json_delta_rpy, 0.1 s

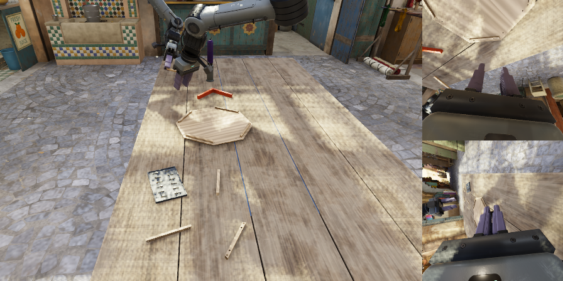R 131 -267 145, 72 47 -51, -20 -57 -80, 8. L 342 31 187, -3 -40 -92, 100 -7 0, 36. Base. Camera 1108 771 595, -67 -51 -54, -61 79 1

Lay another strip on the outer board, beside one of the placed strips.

{"right": {"position": {"x": 20.4, "y": 11.9, "z": 5.2}, "rotation": {"roll": 0.7, "pitch": -3.9, "yaw": 0.2}, "grip": 0.00}, "left": {"position": {"x": -7.7, "y": -15.3, "z": 2.4}, "rotation": {"roll": -1.1, "pitch": -0.1, "yaw": 4.1}}}
